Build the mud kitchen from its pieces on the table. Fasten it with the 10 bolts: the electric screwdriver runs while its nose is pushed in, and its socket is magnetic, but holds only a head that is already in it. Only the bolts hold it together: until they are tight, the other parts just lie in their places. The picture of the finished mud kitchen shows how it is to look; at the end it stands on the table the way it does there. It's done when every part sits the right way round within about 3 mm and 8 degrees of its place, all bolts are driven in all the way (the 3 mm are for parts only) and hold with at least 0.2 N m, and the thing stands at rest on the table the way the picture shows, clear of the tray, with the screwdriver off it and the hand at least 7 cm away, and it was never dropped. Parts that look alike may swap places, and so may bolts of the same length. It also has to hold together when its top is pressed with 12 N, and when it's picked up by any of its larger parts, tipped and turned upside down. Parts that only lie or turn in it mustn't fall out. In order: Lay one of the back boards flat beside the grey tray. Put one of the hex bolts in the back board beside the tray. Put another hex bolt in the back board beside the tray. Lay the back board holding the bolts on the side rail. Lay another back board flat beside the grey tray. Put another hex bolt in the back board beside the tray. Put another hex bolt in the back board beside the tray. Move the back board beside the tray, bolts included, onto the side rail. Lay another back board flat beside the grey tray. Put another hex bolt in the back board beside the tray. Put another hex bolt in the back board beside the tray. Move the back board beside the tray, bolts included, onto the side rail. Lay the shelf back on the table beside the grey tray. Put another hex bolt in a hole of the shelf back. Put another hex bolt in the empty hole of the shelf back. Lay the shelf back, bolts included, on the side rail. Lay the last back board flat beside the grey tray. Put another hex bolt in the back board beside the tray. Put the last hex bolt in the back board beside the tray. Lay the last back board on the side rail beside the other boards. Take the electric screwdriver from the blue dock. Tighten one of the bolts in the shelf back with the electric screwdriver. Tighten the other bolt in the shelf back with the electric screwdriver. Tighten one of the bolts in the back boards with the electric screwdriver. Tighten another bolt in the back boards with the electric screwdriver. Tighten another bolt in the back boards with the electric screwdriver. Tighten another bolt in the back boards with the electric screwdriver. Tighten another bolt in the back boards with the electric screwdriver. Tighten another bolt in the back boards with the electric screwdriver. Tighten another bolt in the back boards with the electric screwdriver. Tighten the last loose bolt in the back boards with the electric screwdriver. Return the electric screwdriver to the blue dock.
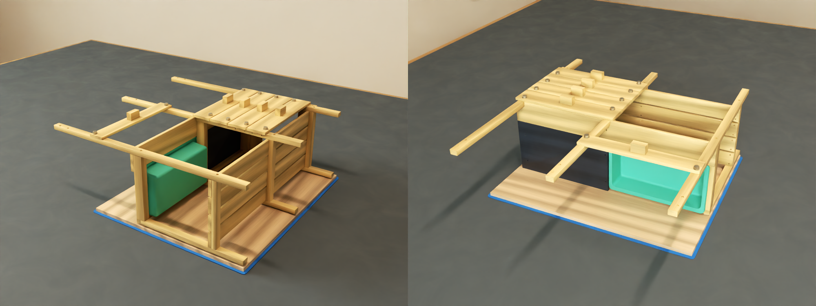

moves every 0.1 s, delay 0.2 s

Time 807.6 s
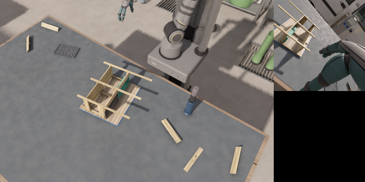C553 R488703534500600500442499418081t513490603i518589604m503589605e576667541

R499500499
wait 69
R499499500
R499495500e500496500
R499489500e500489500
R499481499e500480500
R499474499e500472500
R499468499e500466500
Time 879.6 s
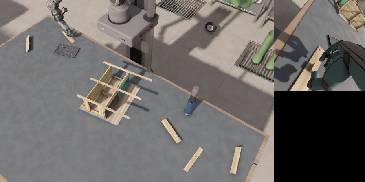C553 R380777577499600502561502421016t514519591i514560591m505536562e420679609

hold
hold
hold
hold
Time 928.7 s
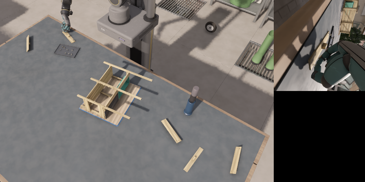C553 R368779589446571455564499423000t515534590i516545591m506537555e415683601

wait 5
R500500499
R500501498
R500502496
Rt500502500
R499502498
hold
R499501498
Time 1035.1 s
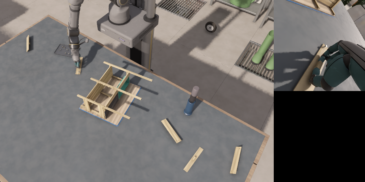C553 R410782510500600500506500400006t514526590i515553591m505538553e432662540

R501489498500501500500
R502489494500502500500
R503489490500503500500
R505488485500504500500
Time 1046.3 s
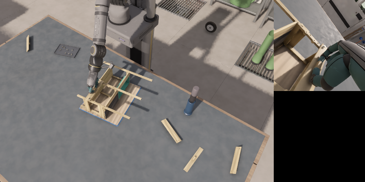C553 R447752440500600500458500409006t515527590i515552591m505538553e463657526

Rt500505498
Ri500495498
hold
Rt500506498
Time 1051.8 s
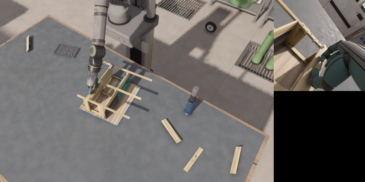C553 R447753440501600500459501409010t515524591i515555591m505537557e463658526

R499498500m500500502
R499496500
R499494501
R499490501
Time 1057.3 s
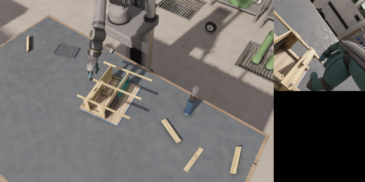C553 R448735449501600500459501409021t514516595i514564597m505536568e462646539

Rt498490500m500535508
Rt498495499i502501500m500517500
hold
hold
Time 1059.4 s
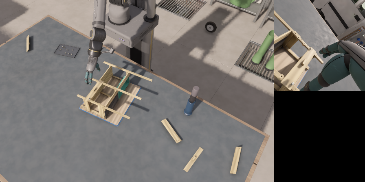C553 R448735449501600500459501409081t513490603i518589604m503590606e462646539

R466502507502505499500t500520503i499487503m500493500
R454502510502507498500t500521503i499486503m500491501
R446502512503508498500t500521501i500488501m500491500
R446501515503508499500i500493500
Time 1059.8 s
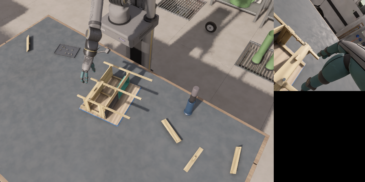C553 R440735451501600502455502411064t513504607i517577607m503584606e460646539

R446503518503508498500t501510499i500494499m500495499
R446503521502509498500t501505498
R446503523502509498500t500490498i501500498m500490500
R448502525503508499500t499498498i501493498m500484500
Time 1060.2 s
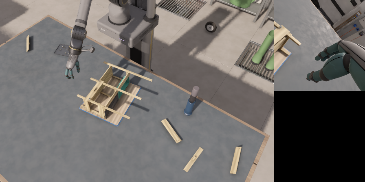C553 R421736456504600505446507416037t513521607i517566608m503576605e452648541

R448501527503508498500t499494499i500499498m500492500
R448502529503509498500t500497499i500501499
R447501531502509498500t500491500i500509500m500508500
R448502533502508498500t500498500i500502500m500501500
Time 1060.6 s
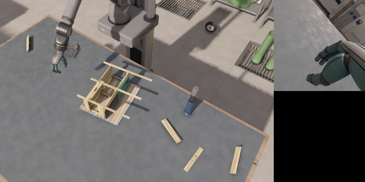C553 R401737465507599508438511423034t513516605i518562605m503563605e444650543

R450503535502508498500t500494500i500505500m500505500
R452504536502508498500t500498500i500502500m500502500e478510514
R454504537502509498500t500495500i500504500m500505500
R455504538502509497500t500499500i500501500m500501500
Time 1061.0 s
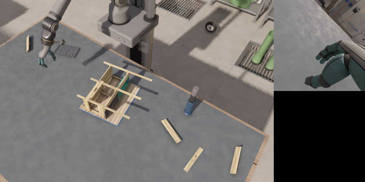C553 R382738476511599510430515430046t513510605i518568605m503568605e436653547

R458503540502509497500t500499500
R460503543502508498500t500502500i500498500m500498500
R462502546502508498500t500505500i500497500
R464502547502508498500t501511499i500493499m500496499
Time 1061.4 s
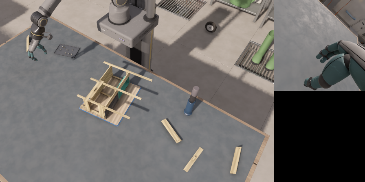C553 R366739490516598511423519439050t513508605i518570605m503571605e429657552

R467502548502508497500t501519497i500488499m500493499
R470503549502508497500t501518496i500488498m500492498
R472503549502508498500t499494500i500503500m500500501
R474503549502508498500t499488502i500507501m500502501
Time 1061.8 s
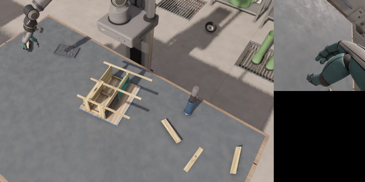C553 R353740507520597512418523447028t514522603i518561605m503565605e424660558

R476503550501508498500i500507501
R477502551501508497500t500496501m501500500
R477501552501507497500t500499500m500499500
R478501553502507497500
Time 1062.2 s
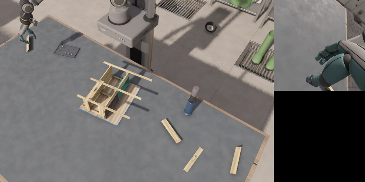C553 R343741525524596511414526456039t513514604i518565605m503565605e420663564

R481501554502507498500
R484502553501508498500i500499500e492513521
R487503552501508497500
R488503550501507497500
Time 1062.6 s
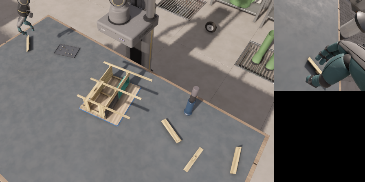C553 R336742542528595511412530464038t513514604i518565605m503564605e416667571

R490503542501506498500
R492502531501504499500
R496501518
R498500507500501500500
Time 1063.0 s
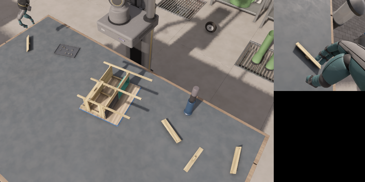C553 R330743562532594509410533473038t513514604i518565605m503564605e414672578

hold
hold
hold
hold
hold
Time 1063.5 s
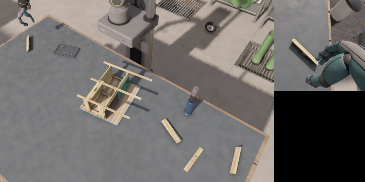C553 R329743565533594508409534474038t513514604i518564605m503564605e413674579

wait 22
R500500499
R498504497500500502500
R496509495499500505500
R492515492498501510500
R489520490497501514500
R488524488497501516500
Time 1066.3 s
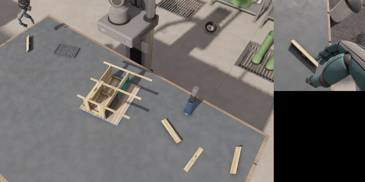C553 R329745564530595508409532474038t513514604i518564605m503564605e413674579

R489526487496500517500
R490526487496500518500
R491526488496500518500
R493526488496500518500
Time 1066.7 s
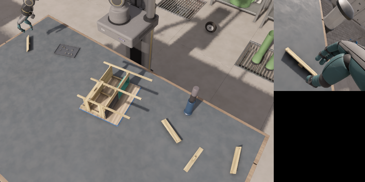C553 R324754559510599503404510474038t513514604i518564605m503564605e413673579

R495526489495500518500
R497524490495499518500
R499523491495499518500
R499521491496499517500
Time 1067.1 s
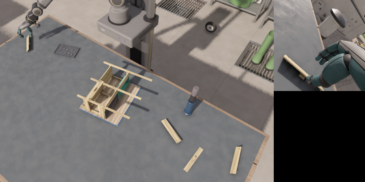C553 R321764555488599497404487474038t513514604i518564605m503564605e413675579

R500520492496499515500
R500517495497500511500
R500514497498500507500
R499512498
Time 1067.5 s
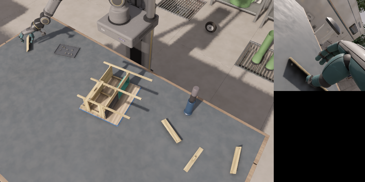C553 R320772552468594491409467474038t513514604i518564605m503564605e411680578

R499510498
R500508499
R500505500
hold
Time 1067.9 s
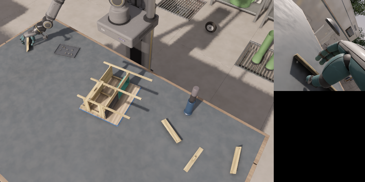C553 R319776551464593490411463475038t513514604i518564605m503564605e409684578

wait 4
Rt500502500i500498500m500498500
Rt500505500i500497500
Rt501513498i500492499m500496499
Rt502521495i499487497m500493498
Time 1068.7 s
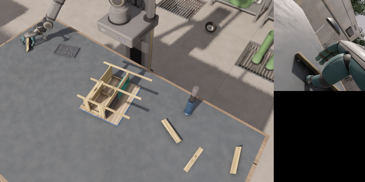C553 R319777551464593490411463475037t513514604i518564605m503564605e409685578

Rt500499500i500499500m500498500
Rt499493502m500500501
Rt499492503i500504502m500500501
Rt500500501m500500501
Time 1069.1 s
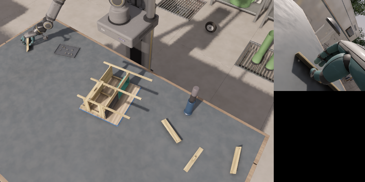C553 R319777551464593490411463475019t514526603i517556604m503559604e409685578

Rt501509498i500495499m500497499
Rt501517495i500489497m500494498
Rt501517495i500488497m500493498
Rt501516494i500489497m500494498
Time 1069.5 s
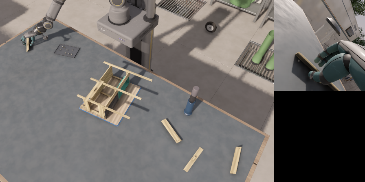C553 R319777551464593490411463475019t513526604i517556605m503558605e409685578

Rt501512495i500491497m500495499
Rt501509496m500496499
Ri499490497
Rt501509496m500497499
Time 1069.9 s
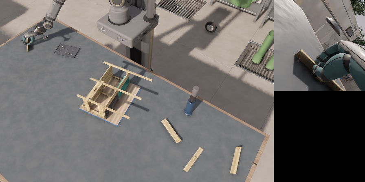C553 R319777551464593490411463475000t514537600i518549603m503551603e409685578

Rt501509497m500497500
Rt501507498i500492497
Rt501504499i500494498m500498500
Rt500501500i500496499m501500500
Rt500499501i500498500m500501501
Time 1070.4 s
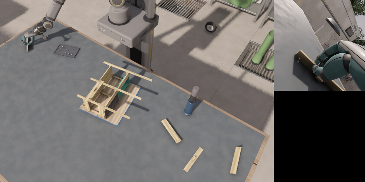C553 R319777551464593489411462475000t514537601i517548604m503550604e409685578

Rt500497501i500499500m500502501
Ri499500500
Rt500504498i499498499m500499499
Rt500506498
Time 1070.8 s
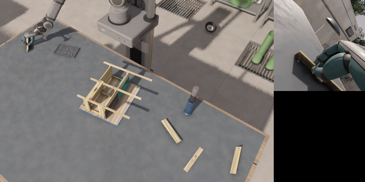C553 R320777551464593490411463475003t513534603i518548604m503550604e409685578

Ri500496499m500498499
Rt500504499
Rt500503499m500499500
hold
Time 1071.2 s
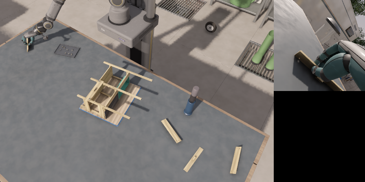C553 R319777551464593490411463475001t513535602i517548604m503550604e409685578

Rm500499500
Ri500496499
R500496500t501504499
R500488500m500499500
R500482500i500495498
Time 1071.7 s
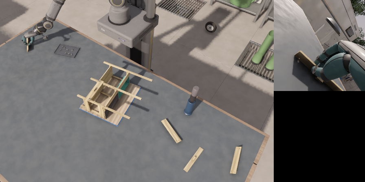C553 R319777551464593490411463475001t513535602i517548604m503549604e409685578

R500481500m500498500
R506486505500496500500t500505499
R517492513500490500500
R526497521500485500500e510491543
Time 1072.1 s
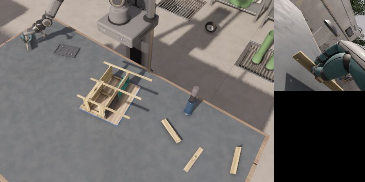C553 R320771551464593489411462475001t513535603i518547604m503549604e410681578

R530498523500483500500t501506498m500497499
R531499523500483500500
R531500523499483500500i499495499
R530500524499482500500
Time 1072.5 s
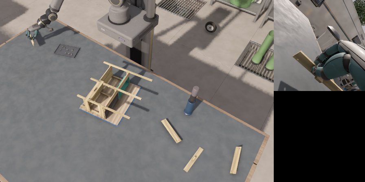C553 R328770559466593484417462459000t513535603i518547604m503548604e413677591

R530501524500482500500
R531501523500482499500t501507498i500494498
R532502522500482499500
R532501522499482499500
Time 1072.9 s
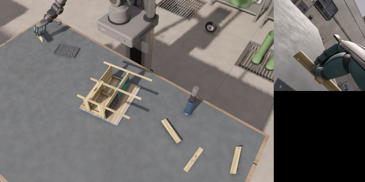C553 R339770568470592477428462442000t513535603i517547605m503548604e419677605

R532502522500482499500
R531501522500483499500m500497499e506499507
R530501523500483499500i500493497
R529500524500482499500
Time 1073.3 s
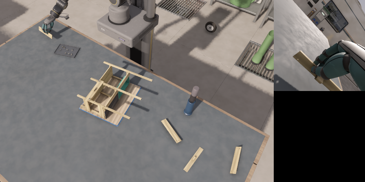C553 R350770576476593471442462428000t513535604i517547605m503548604e422675608

R528500524500482499500
R522503518500486499500t501508497i499494498
R513508510
R504511502
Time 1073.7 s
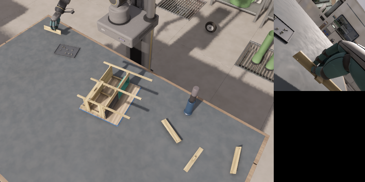C553 R360770584483593466459462417000t513535604i518546604m503547604e423675610

R500512499
R499511498
R499511499
R499509498504500498500
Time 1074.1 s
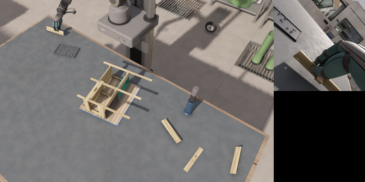C553 R362774586485593465462462416000t514535604i517547605m503547604e423678611

R498506496511500495500e496492490
R497502494516500492500
R497502493518500491500
R497501494519500491500
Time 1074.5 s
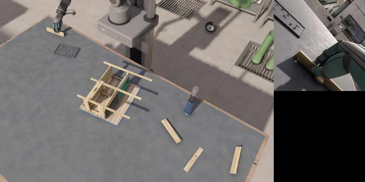C553 R362777585488595473461470413000t514535603i517547605m503547604e421679610

R498501494519500491500t500507497
R497500495520500491500
R497501495520500490500
R497502495519500490500
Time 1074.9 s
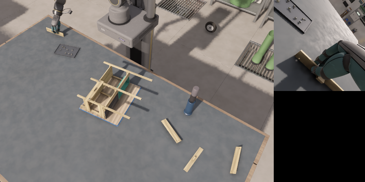C553 R361777584499600496459495409000t513535603i517547605m503547604e419672600

R497502495519500491500
R497503495519500491500
R497503495520500491500
R498503495520500491500
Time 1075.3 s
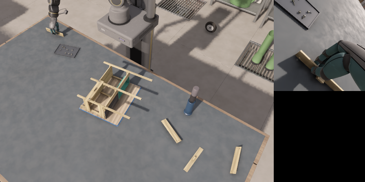C553 R361777583510598519460522411000t513534603i517546605m503547604e416669586

R497503495520500491500e494513454
R498504496519500491500e495519452
R498504496519500490500
R498504497520500491500e498527457
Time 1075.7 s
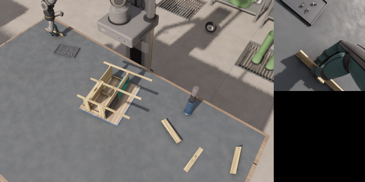C553 R360777582519590539463544418000t513534603i517546605m503547604e414671571

R498503497520500491500
R498502498516500493500e500526471
hold
hold
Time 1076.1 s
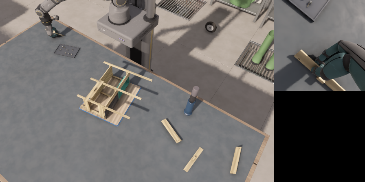C553 R360778581529573562470568433000t513534603i517546605m503547604e414680556

hold
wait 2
Rt500504499i500497499m500499500
Rt500501500i500499500m500500501
R500500497t500499500i500501500m500501500
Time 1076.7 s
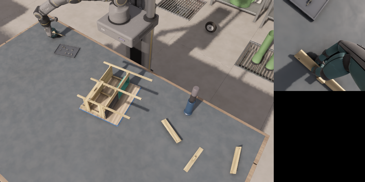C553 R360778581530570565472572436000t513534603i517546605m503547604e414684552

R498500494t500498500i500502500m500502500
R497499491t500501499i500500499m500500499e501507493
R496499491t500500499i500501500m500502500
R496500491t500497500i500503500m500504500
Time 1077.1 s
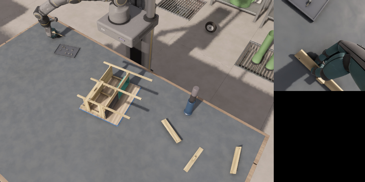C553 R359778580530570565472572436002t513532604i517547605m503547604e414684552

R496499491m500505500
R497496493497500501500t500495500i500505500m500507500
R498491496492500504500t500495500m500508501
R500487499487500507500t500494501i500505501m500510502
